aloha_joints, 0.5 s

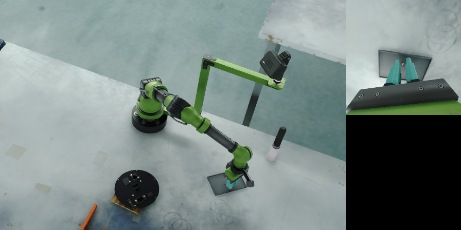R joints -40 56 46 78 -62 76 -171, 197 468 792, -2 -3 -100, 88 -48 0, 17. Camera 1297 494 2383, -64 -19 -75, -37 92 9
[-0.701, 0.980, 0.795, 1.366, -1.082, 1.324, -2.985, 0.18]

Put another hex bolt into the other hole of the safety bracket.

[-0.711, 0.993, 0.784, 1.358, -1.077, 1.315, -2.934, 0.13]
